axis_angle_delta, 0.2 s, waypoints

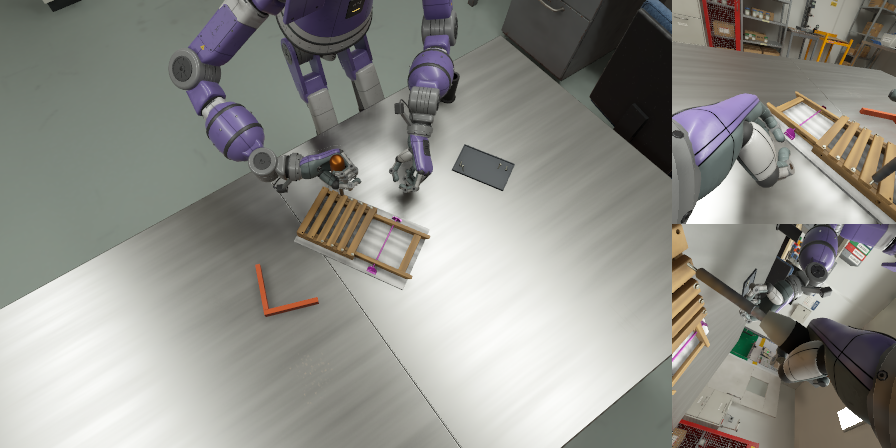R 441 -264 177, 96 26 -6, -25 96 8, 0, tips 35 65 102, 20 37 70, 5 35 69, -9 32 63. L 434 -136 57, -1 -70 -71, -100 0 1, 3, tips 17 -34 107, 18 -60 108, 7 -43 74, -10 -40 66. Base. Camera 899 -590 1100, -39 22 -89, 55 84 -3

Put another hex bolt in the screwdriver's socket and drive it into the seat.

right position: -1.1 1.8 0.2; rotation: -0.89 -0.46 0.00 7.6; thumb: 0.0 0.1 0.0; index: 0.1 0.9 -1.4; middle: -0.1 1.0 -1.3; ring: -0.1 1.2 -0.9
left position: 0.0 0.0 0.0; gripper: 0.3; thumb: 0.0 0.0 -0.1; index: 0.0 0.1 0.0; middle: 0.0 0.0 0.0; ring: 0.0 -0.1 0.0
base: 0.0 0.0 0.0
